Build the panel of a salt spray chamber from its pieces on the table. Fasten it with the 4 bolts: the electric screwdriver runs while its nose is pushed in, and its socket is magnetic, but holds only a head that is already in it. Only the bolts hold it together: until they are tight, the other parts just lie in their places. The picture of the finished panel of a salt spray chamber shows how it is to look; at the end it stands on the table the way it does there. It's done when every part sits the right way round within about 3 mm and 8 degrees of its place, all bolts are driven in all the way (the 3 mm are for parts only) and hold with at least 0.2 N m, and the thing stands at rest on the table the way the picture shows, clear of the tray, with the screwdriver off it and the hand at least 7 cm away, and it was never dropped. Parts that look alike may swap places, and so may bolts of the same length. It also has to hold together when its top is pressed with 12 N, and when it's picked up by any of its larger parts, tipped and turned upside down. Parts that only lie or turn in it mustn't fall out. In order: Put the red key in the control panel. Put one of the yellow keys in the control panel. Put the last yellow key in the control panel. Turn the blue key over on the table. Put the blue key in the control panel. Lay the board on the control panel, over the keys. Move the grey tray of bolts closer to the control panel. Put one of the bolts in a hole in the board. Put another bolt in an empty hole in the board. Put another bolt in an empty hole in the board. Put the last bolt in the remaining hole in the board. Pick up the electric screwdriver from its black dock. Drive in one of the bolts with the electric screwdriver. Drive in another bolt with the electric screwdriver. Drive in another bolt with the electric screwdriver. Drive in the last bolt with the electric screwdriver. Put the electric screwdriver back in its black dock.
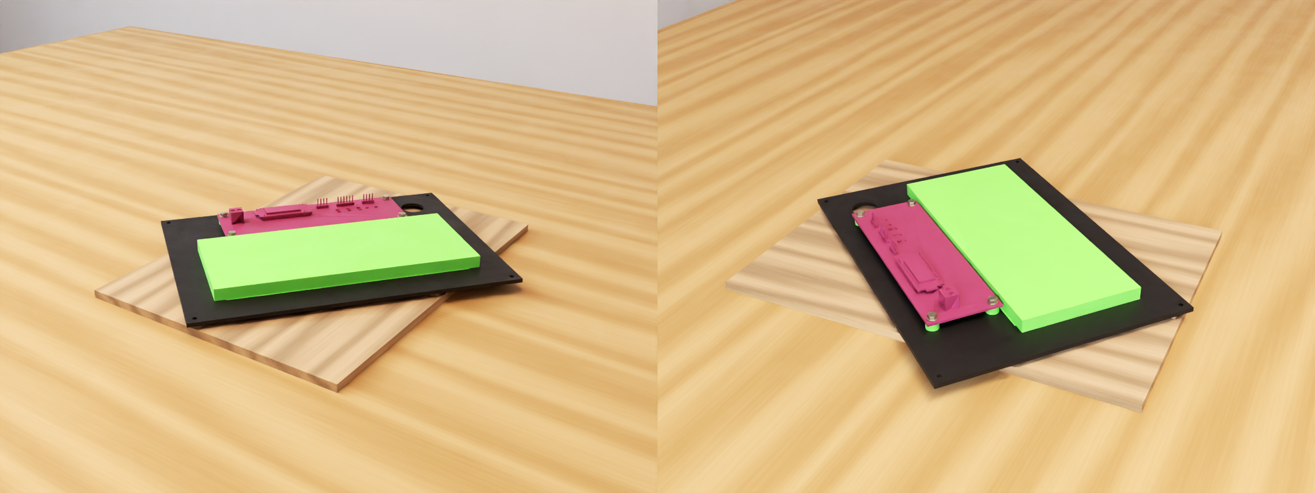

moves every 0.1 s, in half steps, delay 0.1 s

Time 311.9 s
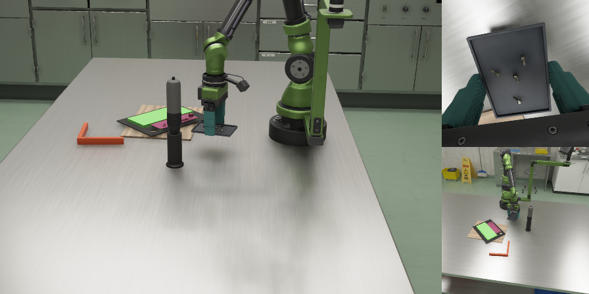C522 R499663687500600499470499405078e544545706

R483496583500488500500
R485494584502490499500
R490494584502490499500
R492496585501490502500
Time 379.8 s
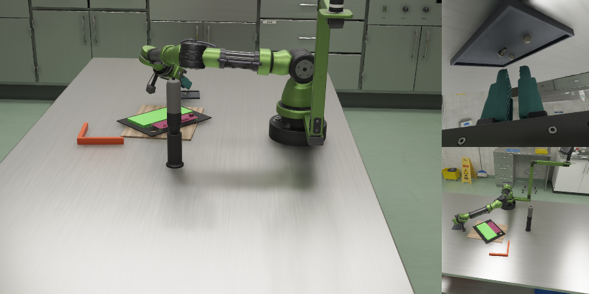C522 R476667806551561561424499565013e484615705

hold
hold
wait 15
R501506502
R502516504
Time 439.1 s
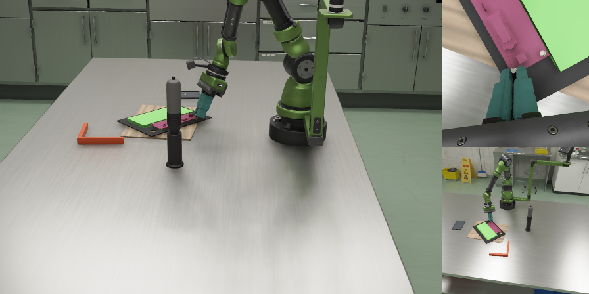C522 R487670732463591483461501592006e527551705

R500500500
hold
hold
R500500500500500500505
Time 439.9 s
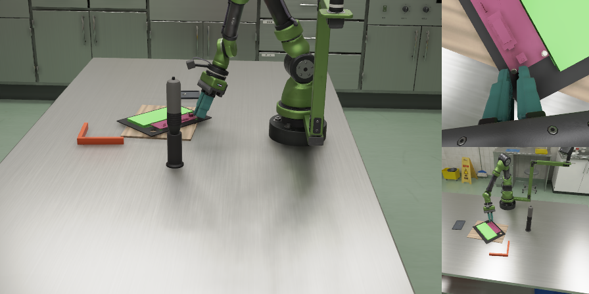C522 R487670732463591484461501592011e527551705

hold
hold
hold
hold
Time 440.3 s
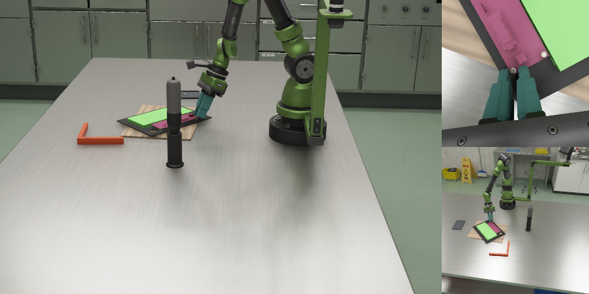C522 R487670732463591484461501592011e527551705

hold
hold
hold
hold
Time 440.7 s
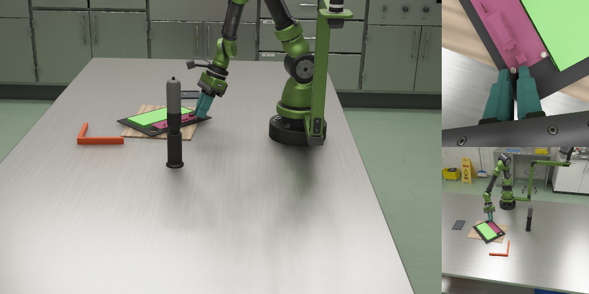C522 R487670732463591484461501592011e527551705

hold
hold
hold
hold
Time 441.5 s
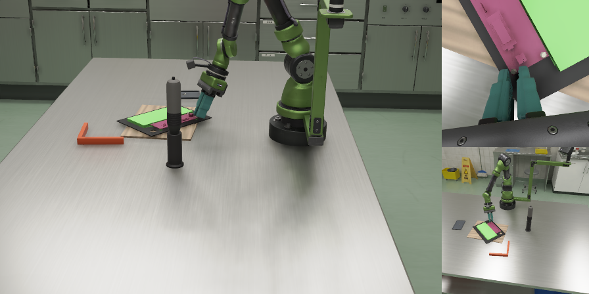C522 R487670732463591484461501592011e527551705

hold
hold
hold
hold
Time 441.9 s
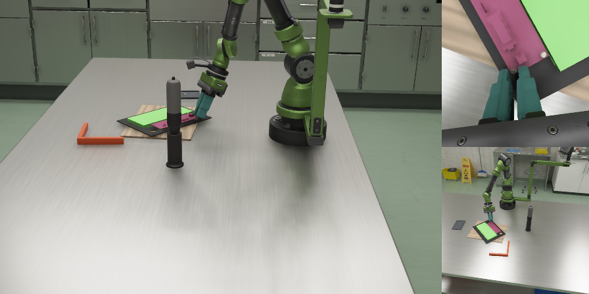C522 R487670732463591484461501592011e527551705

hold
hold
hold
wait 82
R499496503500494500500
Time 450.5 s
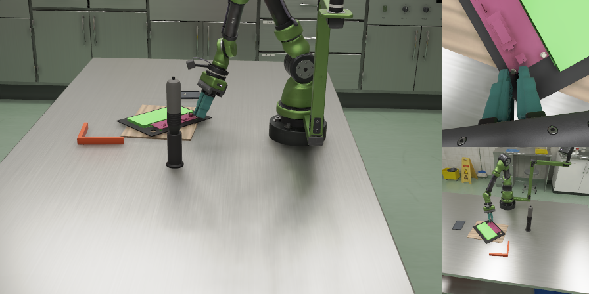C522 R487670732463591484461501592011e527551705

R499486507503480496500
R500478513505464493507
R499478523508450489500
R499482537511442487500
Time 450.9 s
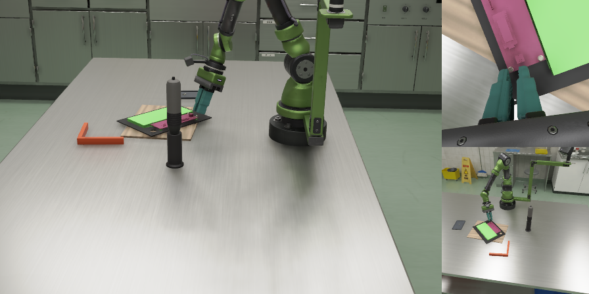C522 R487667734468592480448500585011e528551706

R496488545511438487500
R494490548512438489500
R492490554513440491500
R491492561515440494500
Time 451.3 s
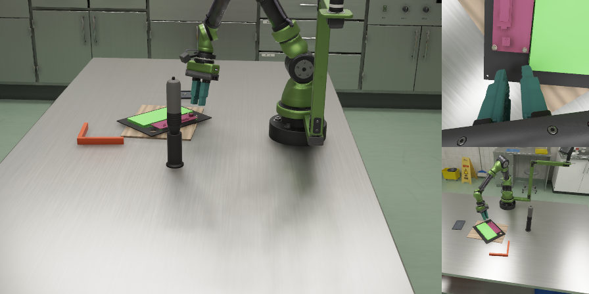C522 R486663744488597478413500549018e523554708

R489492569516440496500
R487494570517440498500
R489496562517442498500
R490496555516442501500
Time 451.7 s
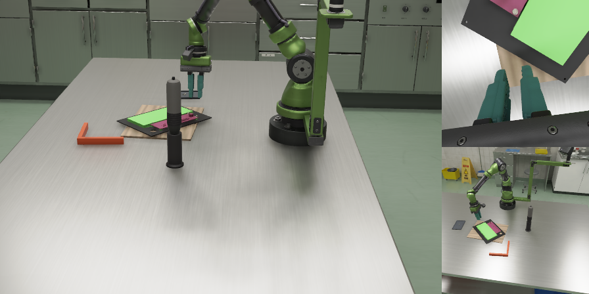C522 R484662758499599487400500506018e517557713

R488496551517440502500
R487496549516440505500
R486496548515440508500
R486494550515440508500
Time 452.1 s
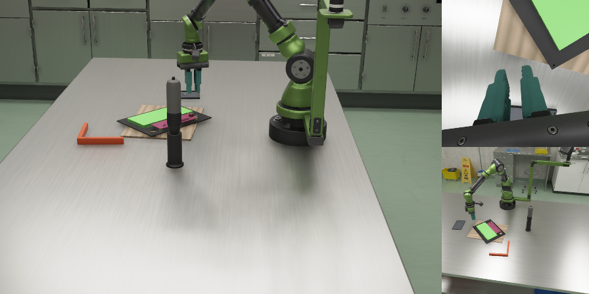C522 R482661769500600499407500462018e516559717

R483494558514442509500
R481494564512442510500
R481496564511440512500
R482498561510440515500
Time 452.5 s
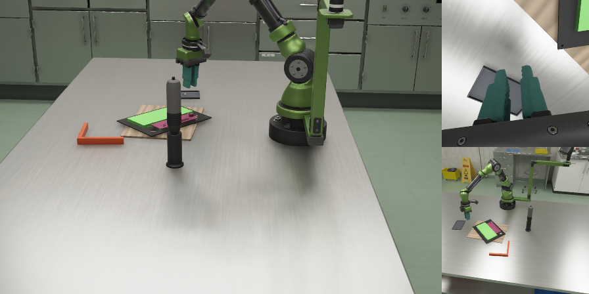C522 R478660782492599507433500426018e518559724

R482502557510440515500
R482502552507438514500
R483504545506438515500
R485506537502440517500e520518555
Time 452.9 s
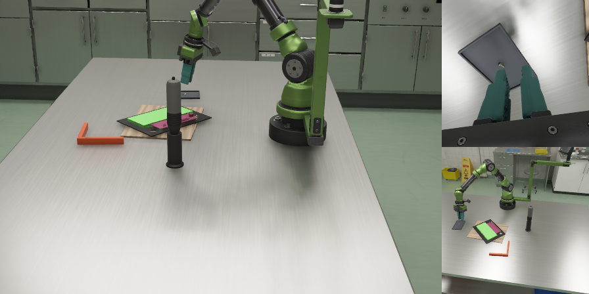C522 R475660794478597506472500404018e522561735

R488512529502442517500
R492514520500452513500
R496512509500470509500
R498510501500484504500
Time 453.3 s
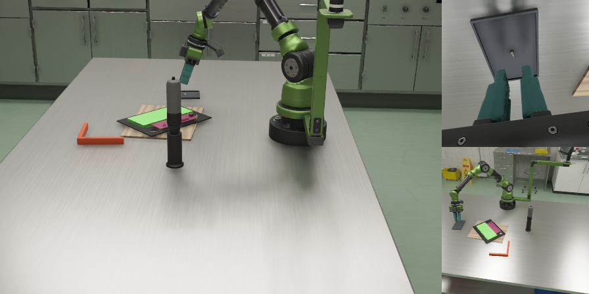C522 R472663800468595496510500401018e526565746

R500508500
R500506500
R500502500500500500500
hold
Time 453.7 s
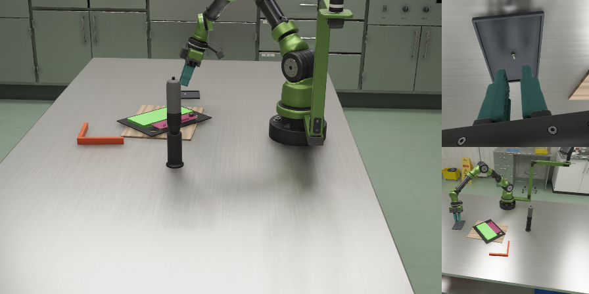C522 R472664800466594495515500401018e527566749

R500500500
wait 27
R500504500498500513495
R500510500493498538500e544500533
R502512499491500552500e557508545
R502510499490500555505e551516546
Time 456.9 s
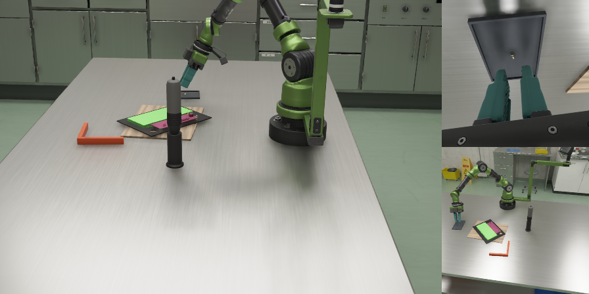C522 R472665800455589493515499401018e531567752

R503508501492500549500e528522537
R504506503493500539500e507522526
R503502501497500529500e498518517
R500500500499500519500
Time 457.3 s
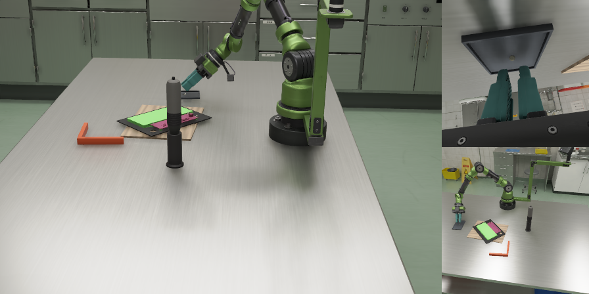C522 R473667800425566488515499401013e538571760

R500500500498500510500e499508507
R500502500
hold
hold
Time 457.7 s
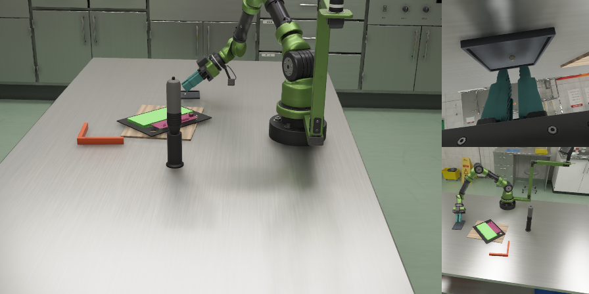C522 R473668800421560488515500401013e537573761

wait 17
R500506500
R497514499
R496518500
R497516499501500502497
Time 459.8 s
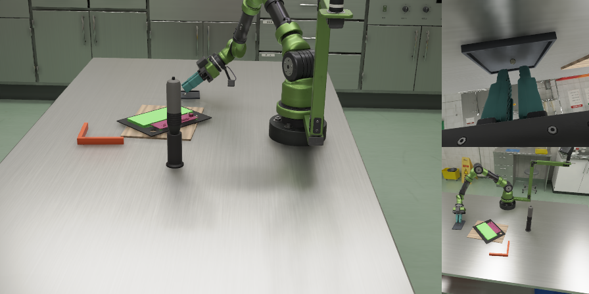C522 R473669800421561488515500401013e537574762

R497510499501500502496
R499502498500500500509
R500500500
hold
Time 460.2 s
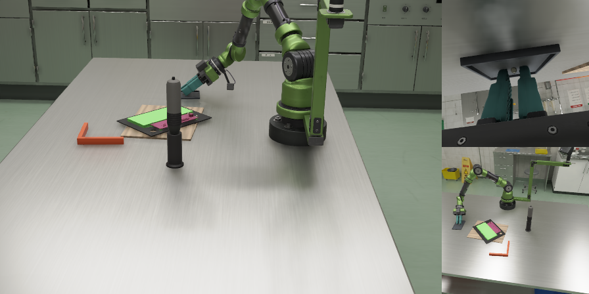C522 R472671800421560488515500401013e537575763

R500500500500500500497
hold
hold
hold
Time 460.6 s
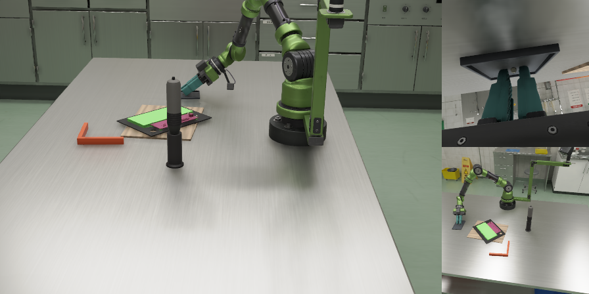C522 R472671800421560488515500401008e537575763

R500500500500500500497
hold
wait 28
R501492497501498497500
R500476491502494495500e483480475
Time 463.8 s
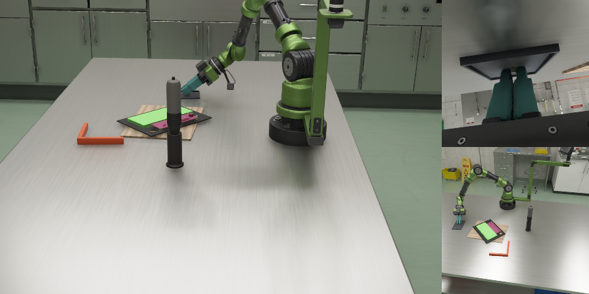C522 R472671800421560488515500401006e537575763

R498464474502486487500e467468454
R495464442506474477500
R492472416508468469500
R491482401511466469500
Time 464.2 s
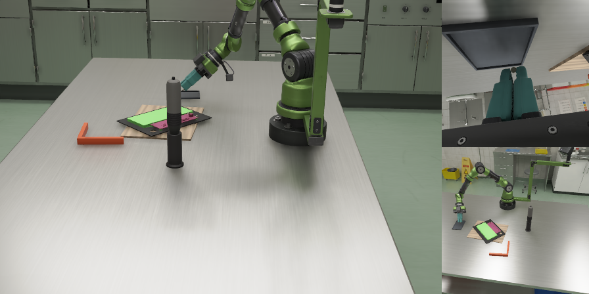C522 R472665793429568481526500403006e532569755

R491492396514466470500
R490498395516464469500
R491500396519462468500e474474423
R492502398524458467500
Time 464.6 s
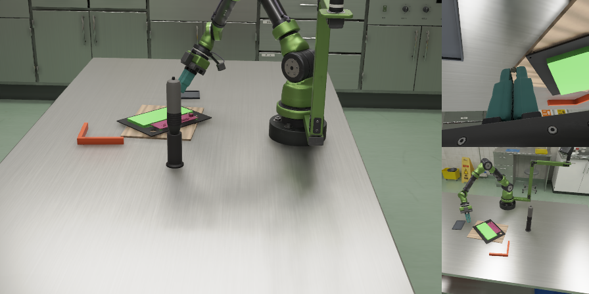C522 R469662771453584474549501413006e527560739

R493502400526456468500
R494502406529456469500
R496500410533456472500
R493498409536454474500
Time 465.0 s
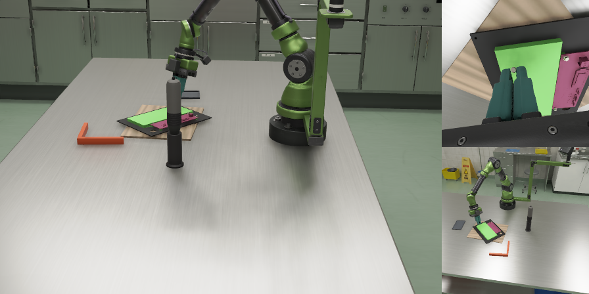C522 R468663750482597481574501433006e522556723

R490498406536456479500
R486498404534460482500
R486498404533464485500e493506418
R484500405530468489500
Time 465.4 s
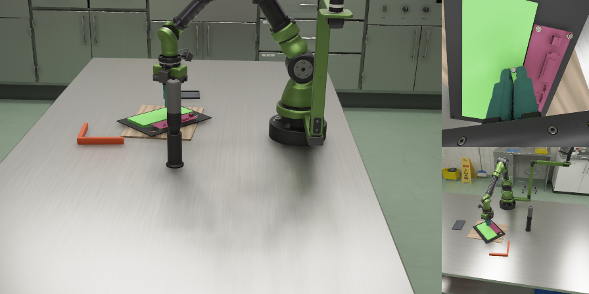C522 R465662730501600505592501461006e520555706

R482504408528470492500
R482508417527470495500
R486512433523472497500
R489514454519478497500
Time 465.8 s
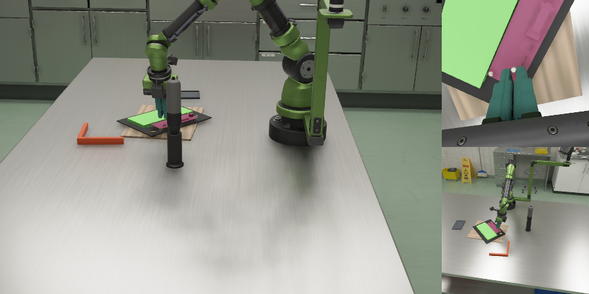C522 R461663710504596527599500483006e519558690

R493514474515484499500
R496514488509490500500
R500512496504496500500
R500508500
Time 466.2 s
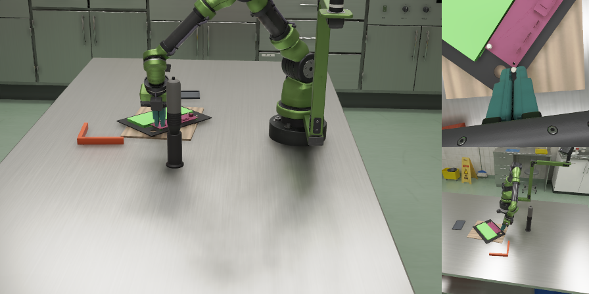C522 R460666704501592539600500496006e517561682

R500506500
R500502500500500500500
hold
R500500500
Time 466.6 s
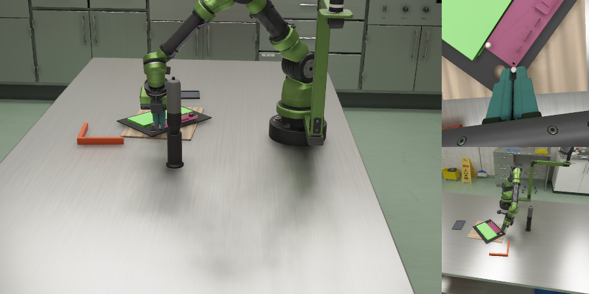C522 R460667703501592540600500497006e517562682

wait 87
R500502504
R500504509
R500506509
R499508507
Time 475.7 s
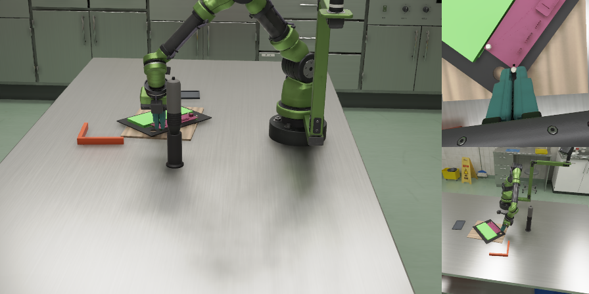C522 R460667704501592539600500497006e516562682

R500506504
hold
hold
hold
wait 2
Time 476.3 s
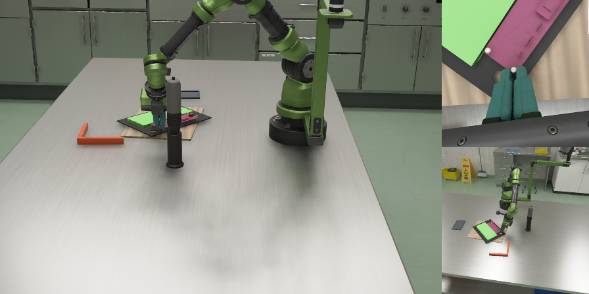C522 R460669705501592539600500497006e516562682

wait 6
R500500500501500502500
R500502500502500504500
hold
R500502500
hold
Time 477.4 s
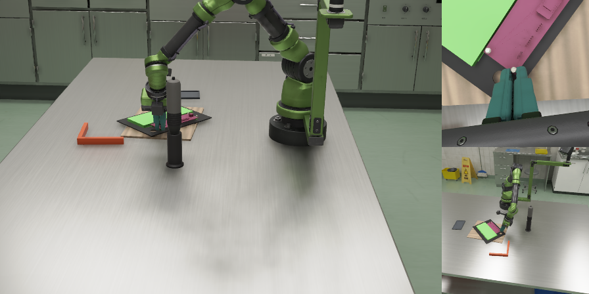C522 R460669705500592540600502497006e516562681

R500504500498500501500
R500504500
R500504500
R500502500
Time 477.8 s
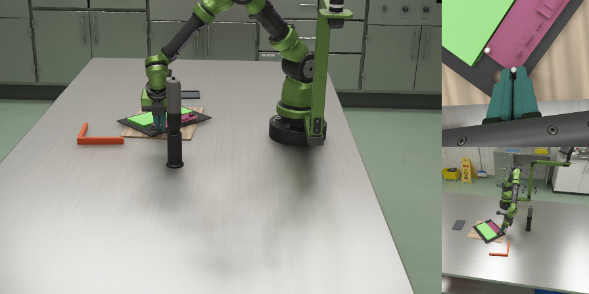C522 R460669705499592540600502497006e516562682

hold
hold
hold
Re496494522
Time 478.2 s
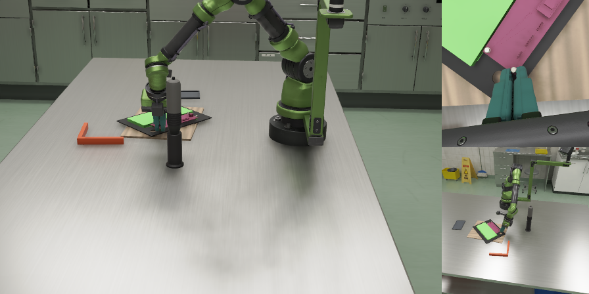C522 R460670705499592540600502497006e516563682

hold
hold
hold
hold
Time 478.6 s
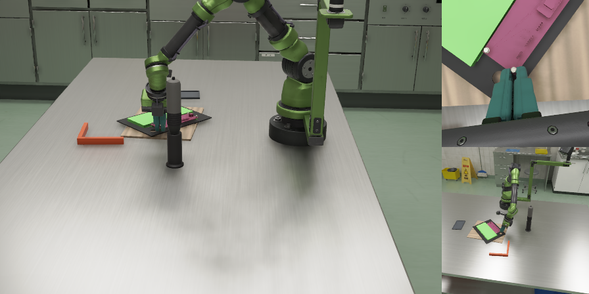C522 R460670705499592540600502497006e515562684

hold
R500500500500500500505
hold
hold
hold
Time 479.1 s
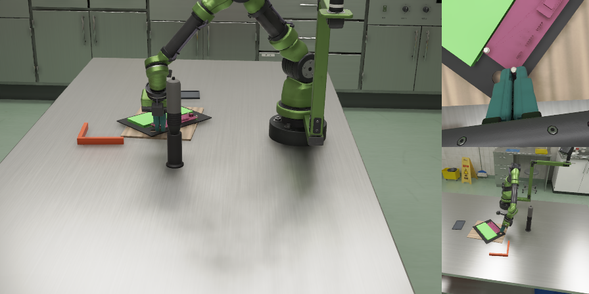C522 R460670705499592540600502497011e515562684

hold
hold
hold
hold
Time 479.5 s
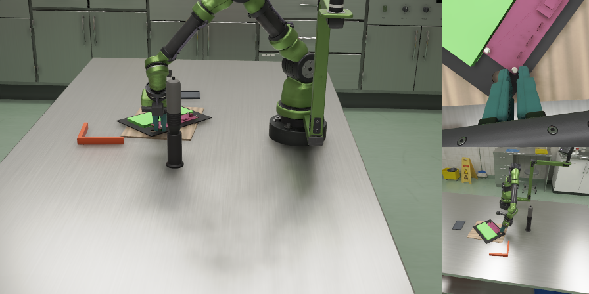C522 R460670705499592540600502497011e515562684

hold
hold
hold
hold
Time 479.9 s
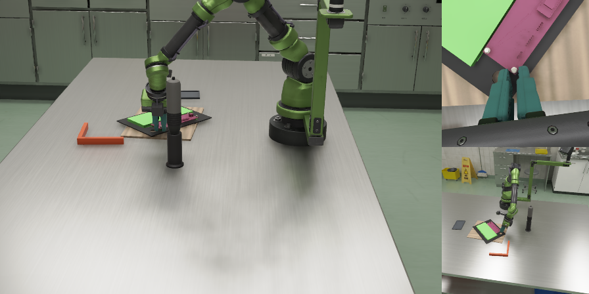C522 R460670705499592540600502497011e515562684

hold
hold
hold
hold
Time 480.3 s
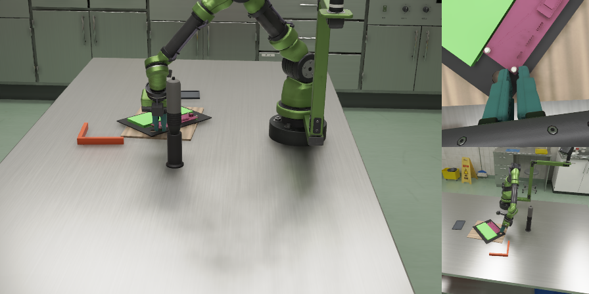C522 R460670705499592540600502497011e515562684

hold
hold
hold
hold
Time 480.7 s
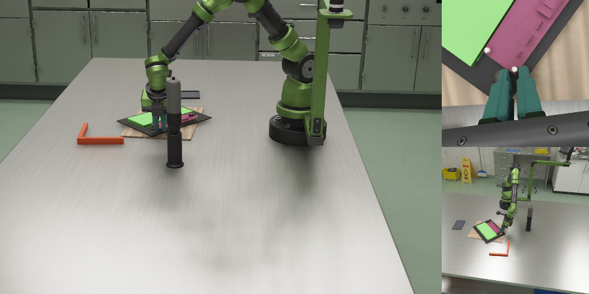C522 R460670705499592540600502497011e515562684

hold
hold
hold
hold
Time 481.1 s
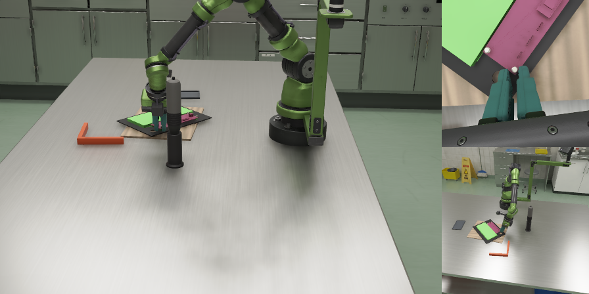C522 R460670705499592540600502497011e515562684

hold
hold
hold
hold
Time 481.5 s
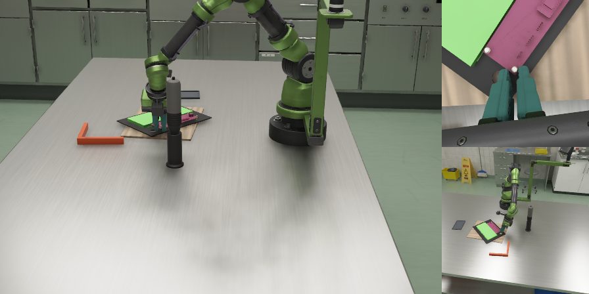C522 R460670705499592540600502497011e515562684

hold
hold
hold
hold
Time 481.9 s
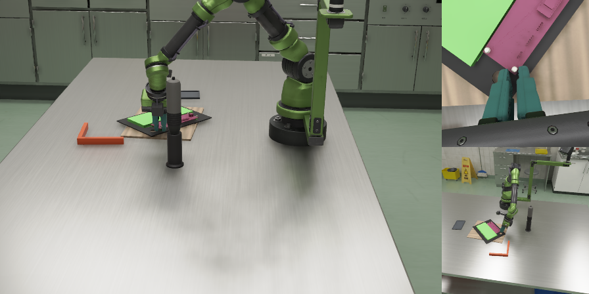C522 R460670705499592540600502497011e515562684

hold
hold
hold
hold
